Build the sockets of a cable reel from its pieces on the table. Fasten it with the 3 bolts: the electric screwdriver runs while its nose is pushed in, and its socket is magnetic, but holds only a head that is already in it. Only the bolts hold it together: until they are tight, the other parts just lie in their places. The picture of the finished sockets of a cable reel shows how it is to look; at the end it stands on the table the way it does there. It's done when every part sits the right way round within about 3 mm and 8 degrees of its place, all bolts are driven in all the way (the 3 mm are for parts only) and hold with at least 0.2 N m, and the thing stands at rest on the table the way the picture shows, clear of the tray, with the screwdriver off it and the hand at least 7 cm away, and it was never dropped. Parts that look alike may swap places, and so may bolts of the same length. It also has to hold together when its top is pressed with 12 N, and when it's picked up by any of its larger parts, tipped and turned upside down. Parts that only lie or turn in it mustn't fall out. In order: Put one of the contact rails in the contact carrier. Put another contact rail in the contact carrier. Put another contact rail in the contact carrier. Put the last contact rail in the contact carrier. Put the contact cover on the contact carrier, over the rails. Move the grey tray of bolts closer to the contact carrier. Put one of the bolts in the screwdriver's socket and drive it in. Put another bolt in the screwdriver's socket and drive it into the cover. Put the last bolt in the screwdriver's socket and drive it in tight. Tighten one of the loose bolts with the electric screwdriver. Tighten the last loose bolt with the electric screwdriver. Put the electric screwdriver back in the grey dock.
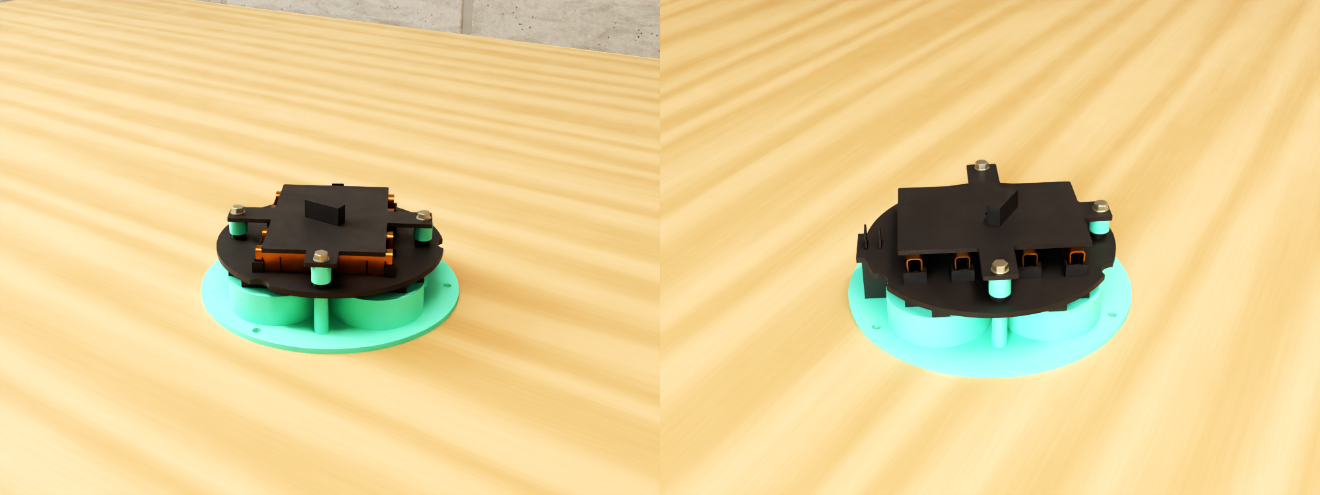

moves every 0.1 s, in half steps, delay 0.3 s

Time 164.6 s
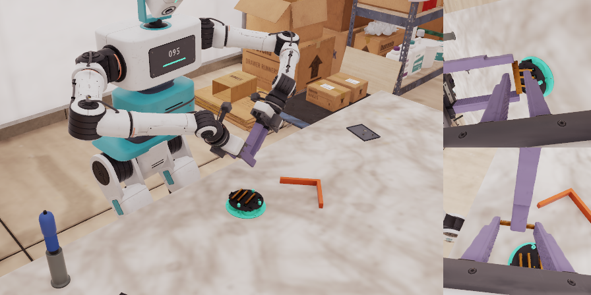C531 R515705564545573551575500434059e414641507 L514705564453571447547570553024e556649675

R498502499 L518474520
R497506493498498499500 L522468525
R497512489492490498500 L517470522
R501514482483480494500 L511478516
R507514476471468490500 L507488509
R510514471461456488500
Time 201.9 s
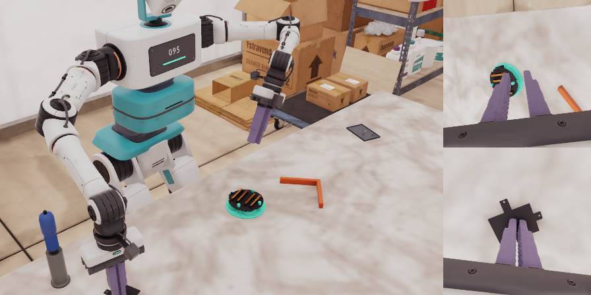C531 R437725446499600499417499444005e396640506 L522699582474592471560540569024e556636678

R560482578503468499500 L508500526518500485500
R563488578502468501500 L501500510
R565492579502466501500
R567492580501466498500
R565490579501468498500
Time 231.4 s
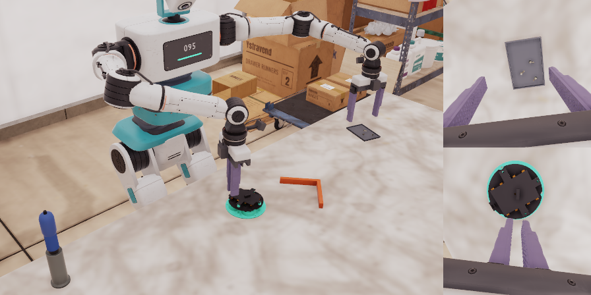C531 R506716537500600500534500406016e433630528 L633717661499600502592500539110e573638703

L500504500500500500500
hold
hold
hold
hold
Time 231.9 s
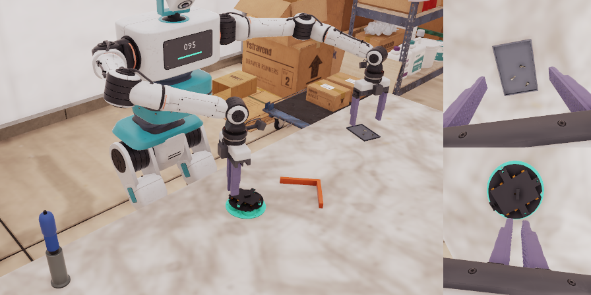C531 R506716537500600500534500406016e433630528 L636722662500600502593499537110e574640700

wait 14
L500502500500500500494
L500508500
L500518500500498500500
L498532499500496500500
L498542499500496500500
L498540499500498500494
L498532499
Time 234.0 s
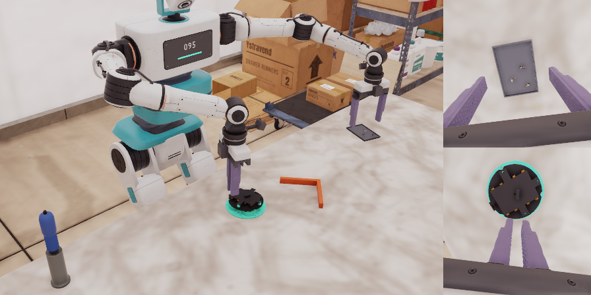C531 R506716537500600500534500406016e433630528 L636724662500600502593499538110e574641700

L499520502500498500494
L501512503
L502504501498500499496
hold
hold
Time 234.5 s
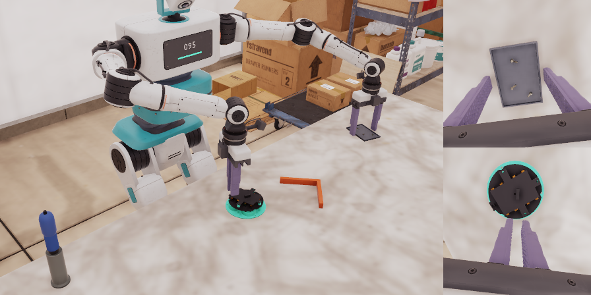C531 R506716537500600500534500406016e433630528 L636734662500600502592499540092e574645698

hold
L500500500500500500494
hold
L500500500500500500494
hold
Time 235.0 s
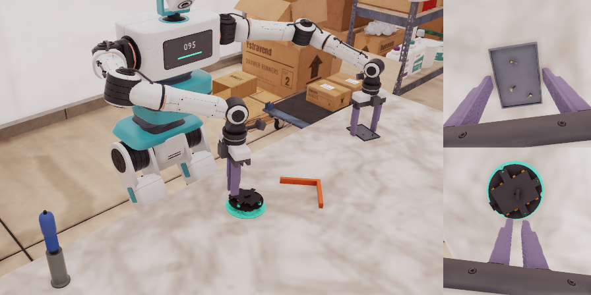C531 R506716537500600500534500406016e433630528 L636734662500600501592499540088e574645698

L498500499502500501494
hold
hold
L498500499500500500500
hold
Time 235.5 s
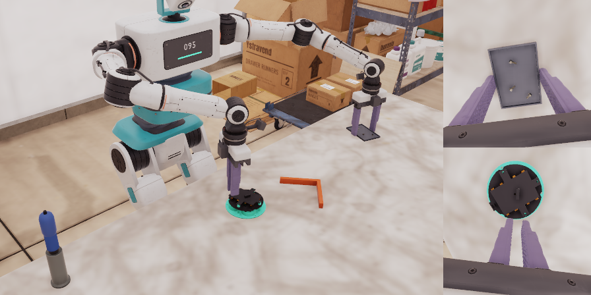C531 R506716537500600500534500406016e433630528 L636734662500600501592499540078e574645698

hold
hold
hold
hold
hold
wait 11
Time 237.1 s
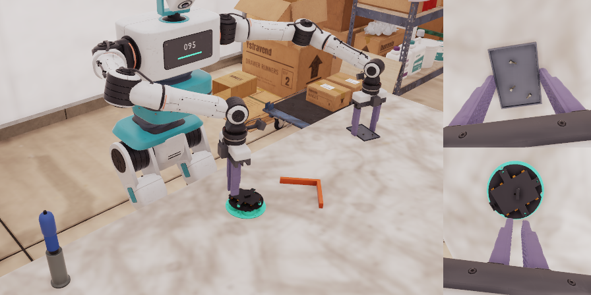C531 R506716537500600500534500406016e433630528 L636734662500600502592499540078e574645698

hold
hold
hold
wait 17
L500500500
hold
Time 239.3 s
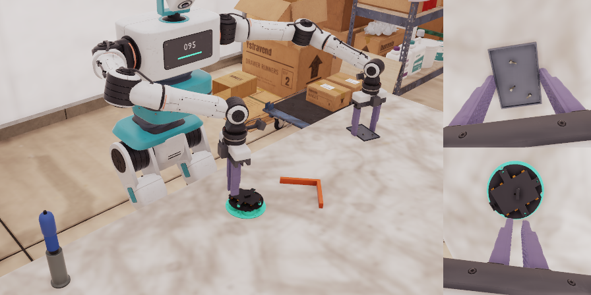C531 R506716537500600500534500406016e433630528 L636734662500600502592499540078e574645698

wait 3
L499494502
L497484501
L498468496
L496452488
L482438475
L469436465
L457448451e497476512
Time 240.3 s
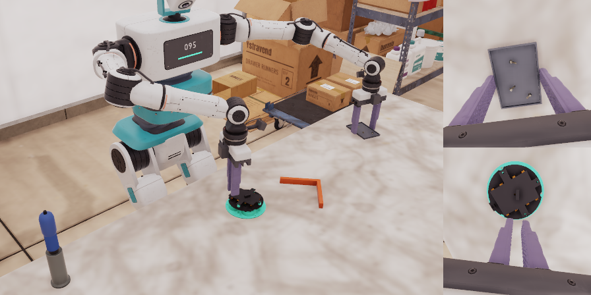C531 R506716537500600500534500406016e433630528 L635731662500600502592499540078e574644699

L449464441
L446480438
L448490439
L446494438e505494484
L444494438
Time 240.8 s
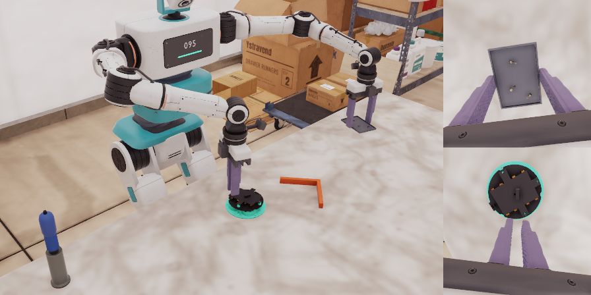C531 R506716537500600500534500406016e433629528 L625719650501600502592499540078e573638703

L445496437
L448498439
L448496439e506494466
Re498506499 L448494439
L446496438e505496461
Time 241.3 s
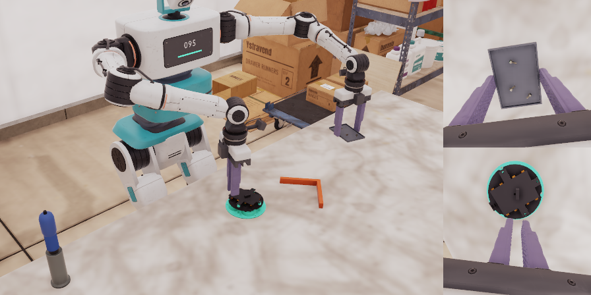C531 R506716537500600500534500406016e433629528 L610719633500600502591499540078e574638698

Re497506501 L445498439
L446496438e503492455
Re499506502 L443500443
L446492438e501492452
L444498445
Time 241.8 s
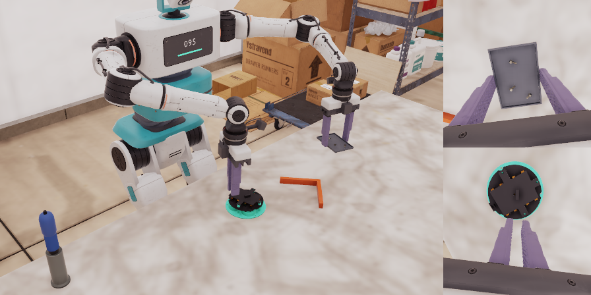C531 R506717537500600500534500406016e433629528 L595720616500600501592499540078e576638688

L456496445
L460510457
L475522471
L485532486e497510482
L495536497
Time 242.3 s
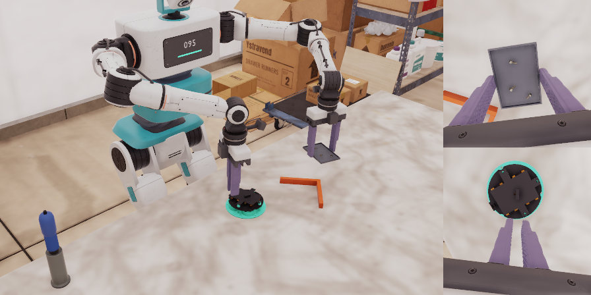C531 R506716537500600500534500406016e433629528 L582721601500600501592499540078e575638675

L501532498
L499526502
L497516501
L499508502
L500502500
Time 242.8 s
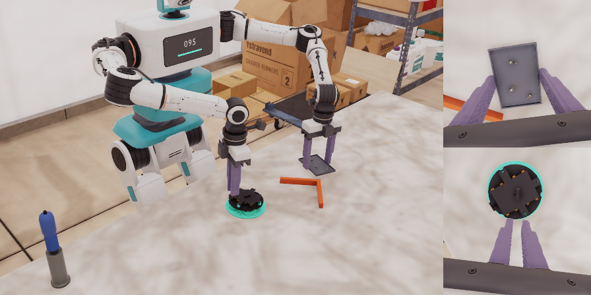C531 R506716537500600500534500406016e433629528 L579732597500600501592500540078e574642669

hold
hold
hold
hold
hold
hold
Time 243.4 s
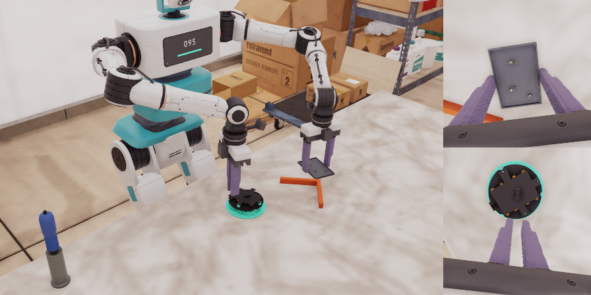C531 R506716537500600500534500406016e433629528 L578734597500600501592499540078e574644669

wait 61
R498498499500500500540 L500502500500500500514
R490494494500506500540
R476490486500514500540
R458482473500524500540
R441474462500534500527
R431468456500540500500
R425466450502542501500
R423464449502544501500 L500492500
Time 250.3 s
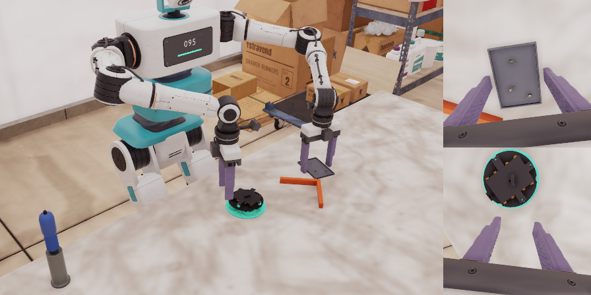C531 R499713532500600499520499402068e427627527 L579734597500600501592499540092e574644669

R421464448499544502500 L500484500
R421464448499544502500e426484507 L499476502500490500500
R421466448501544503500 L500472504500476500494
R423464449502544501500 L498474508500458500500
R423462449500544500500 L497482512500442500500e503486514
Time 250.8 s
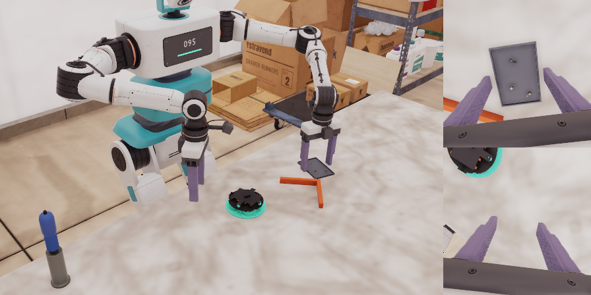C531 R477703518500600499479499402070e405624525 L578732597500600501591499541092e574643669

R425464450499542502500e441498516 L498488515500432500494
R424466452501542503500 L499490518500428500500
R424464452501544503500 L497492517500428500494
R424466452499544502500 L498496515499434502500
R426464449499544502500 L497496510499452502494
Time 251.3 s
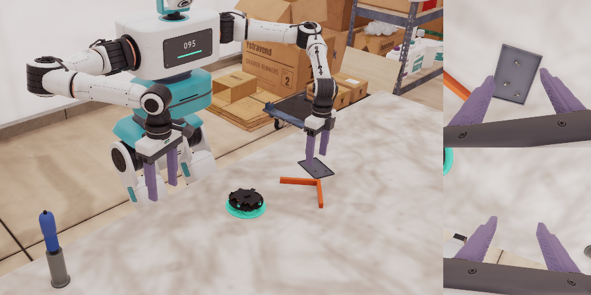C531 R456693505500600500441500420070e386623529 L578726600500600501560500580080e575640673

R424464448499544502500 L499498506502470501500
R423464449499544502500e471498513 L499498502502486501494
R422464451499544502500 L500500500500496500500
R423466449499544502500 L500500500500500500494
R423470449500544500500 L499502502500500500500
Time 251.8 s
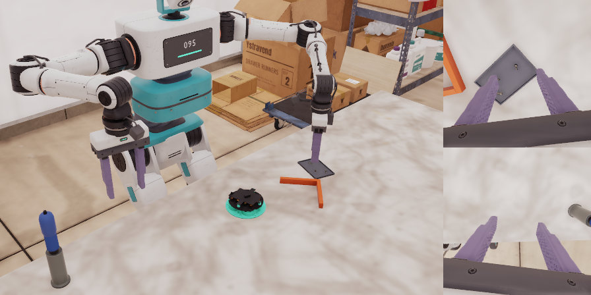C531 R435683491500600500412500452070e374624533 L578725603499600500518500598062e575640677

R425470450500542500500 L500500500500500500494
R425474450499540502500
R428484452499538502500 L500500500500500500494
R433494453499536502500
R441502458499532502500 L500500500500500500494
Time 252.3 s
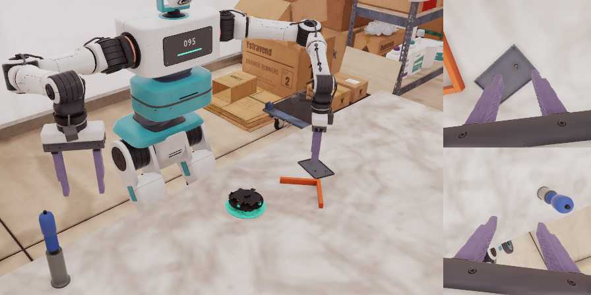C531 R413674477500600501400500492070e369624536 L578725603499600500517500599050e575639676

R449506465499528502500
R462506475499520502500 L500500500500500500494
R477504484499514502500
R489502491 L500500500500500500494
hold
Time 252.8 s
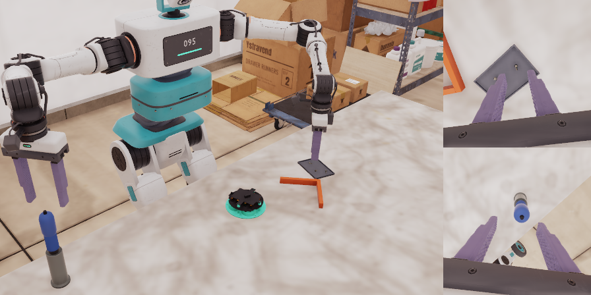C531 R398673467500600501402500521070e370624535 L578725603499600500517500599038e575639676

R500500500 L500500500500500500496
hold
hold
hold
hold
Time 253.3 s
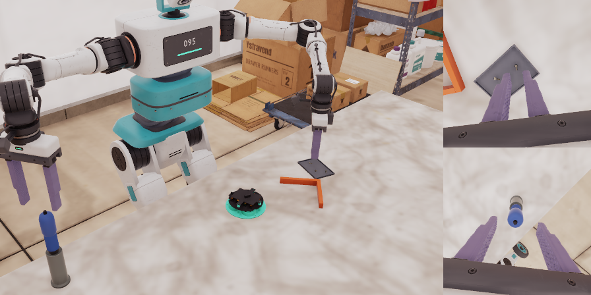C531 R394674465499600501404499527070e371624535 L578725603499600500517500599022e575639676

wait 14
L500502500500500500494
L500510500500498500500
L502520501500496500500
L502530501500496500500
L502534501500496500494
L502526501
L500518500
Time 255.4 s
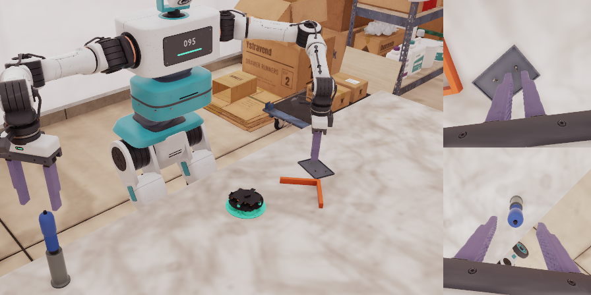C531 R394674465499600500404499527070e371624535 L578728603499600500515500599016e575640676

L500510500
L500506500
hold
L500502500500500500497
hold
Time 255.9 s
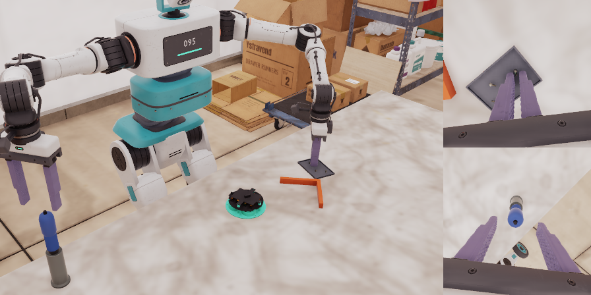C531 R394674465500600500404499527070e371624535 L578734603499600500513500599010e575643675

hold
hold
L500502500498500499497
hold
hold
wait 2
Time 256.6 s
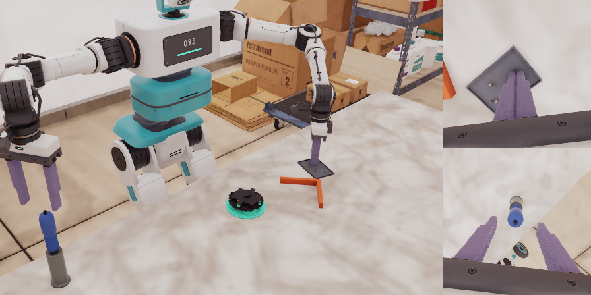C531 R394674465500600500404499527070e371624535 L578734603499600500513500599002e575643675

L500502500500500500504
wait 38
R500500500500500500494
R502508501 L500494500
R502518501 L500482500
R502536501e492504505 L501472498
R503554502 L500470500
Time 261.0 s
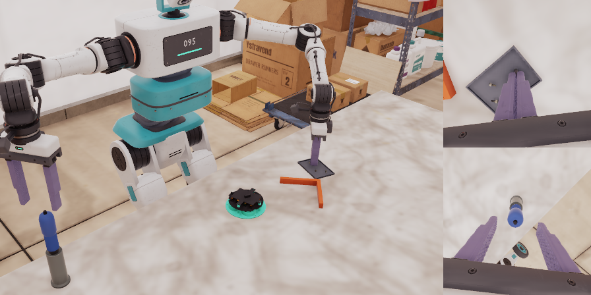C531 R394674465500600500404499527070e371624535 L578734603499600500513500599002e575643676

R503562502 L500480500
R501564503
R502560501500500500503 L500498500502500501500
R502556501 L500500500
R500552500
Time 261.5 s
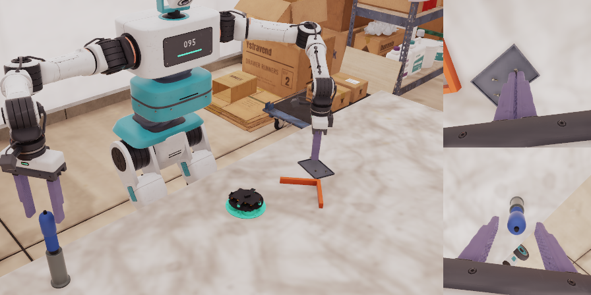C531 R395685465499600501404499527064e369626536 L578728603499600500513500599002e575641677

R500548500500500500495
R500538500
R500526500 L500500500
R500514500498500499505
hold
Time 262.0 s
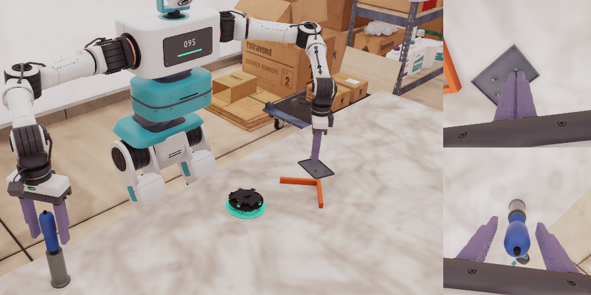C531 R395700466499600501404499527067e368630536 L578728603499600500513500599002e575641676

hold
R500500500500500500494
hold
hold
R500500500500500500494
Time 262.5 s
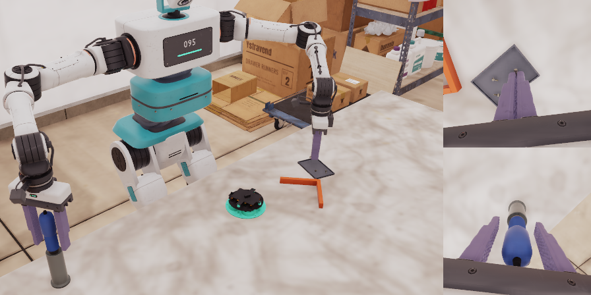C531 R395704466499600500404499527062e368631536 L578728603499600500513500599002e575641676

hold
R500500500500500500494
hold
R500500500500500500494
hold
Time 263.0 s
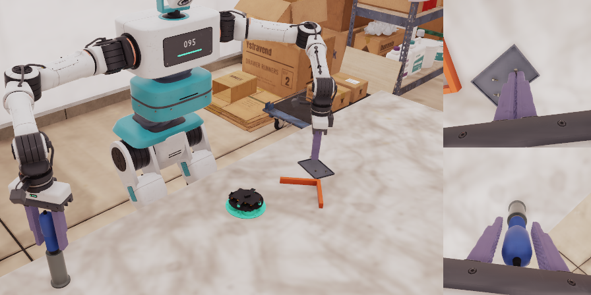C531 R395704466499600500404499527051e368631536 L578728603499600500513500599002e575641676

R500500500500500500494
hold
R500500500500500500494
hold
hold
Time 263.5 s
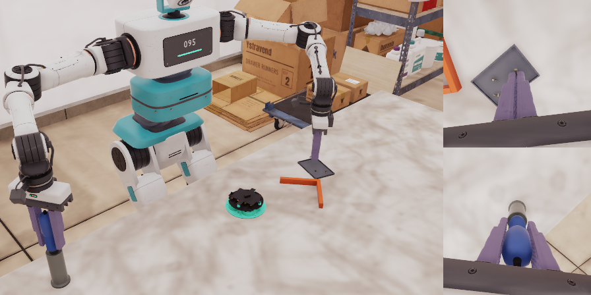C531 R395704466499600500404499527035e368631536 L578728603499600500513500599002e575641676

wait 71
R500500500500500500490 L500500500500500500490
R500496500 L494494494497496505500
R500486500 L486484485492492514500
R500470500 L476472469484484527500
R501454498 L464462455478476540500
R501442498 L454464444476472551500
R501434498 L448472436474470559500e497528498
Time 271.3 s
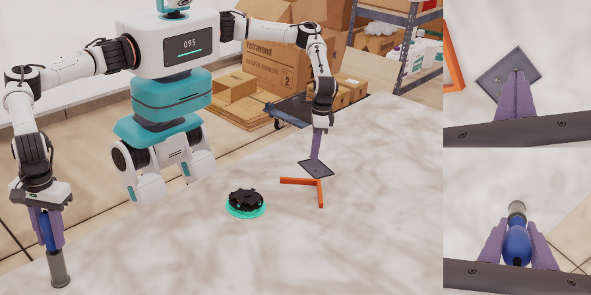C531 R395703465499600500404499527035e368631536 L576726601494600497510503599002e575641677

R499424497 L442488430476470563500
R500416496 L440502425480472565500
R506420501502498501500 L437510422483476567500
R518428509502494501500 L440508422485478568500
R534448521500488500500 L439504426489480566500
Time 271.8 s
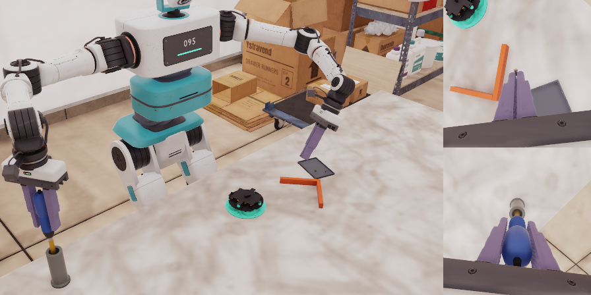C531 R395687465500600500404499527035e368627536 L564718586452582471477521595002e574648677

R553470536500482500500 L442502430489484561500e447580429
R566488549500478500500e491496507 L447502440493490547500
R576498555500474500500 L453504453498494531500e452546448
R582500558501470498500 L466500468500496516500
R582502558501470498500 L476502481
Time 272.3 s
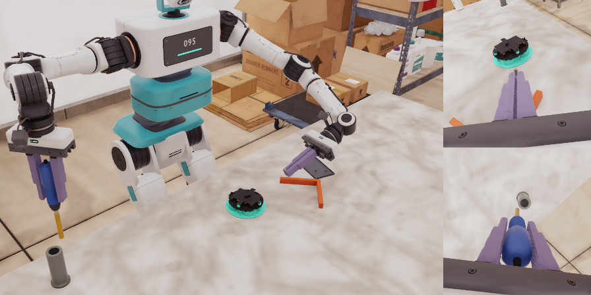C531 R401671468499600500402499520035e371623535 L549720567422541452451509587002e564670660

R582502558503472499500 L490500489
R583502557503472499500
R584502558501470498500 L500500500
R583504559501470498500
R583504559501470498500
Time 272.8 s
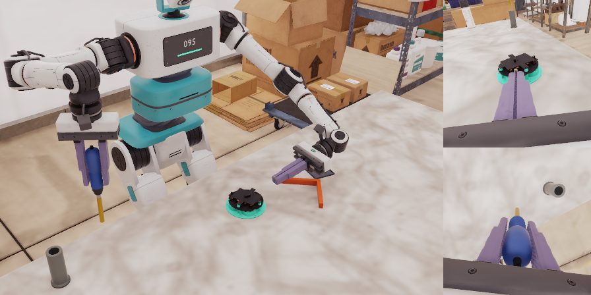C531 R424671485498600500400498492035e371622535 L538720557418522448447500585002e557676652

R583504557501472498500e540480487
R583506557500472500500
R581506556500472500500
R581506556501470498500
R585502556501470498500
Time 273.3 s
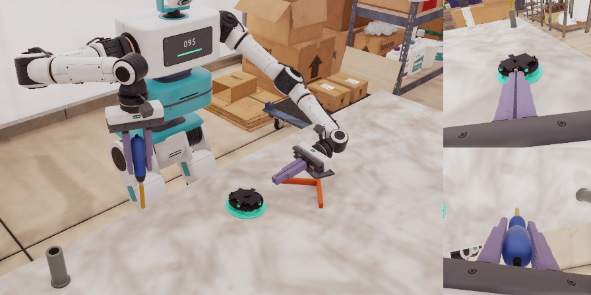C531 R445673499499600500406499466035e380618532 L538720557418523448447500585002e557676652

R585502556500472500500e568478492
R584502555500472500500
R585500553501472498500
R586500554501472498500
R587502557501470498500
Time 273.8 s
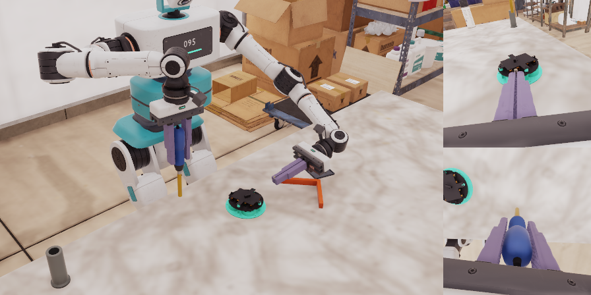C531 R470675516498600500420498440035e397613528 L538720557418523448447500585002e557676652

R587504557499470497500e582488512
R584504555498472499500
R582498554500472500500
R579498555501470498500
R578500554499470497500
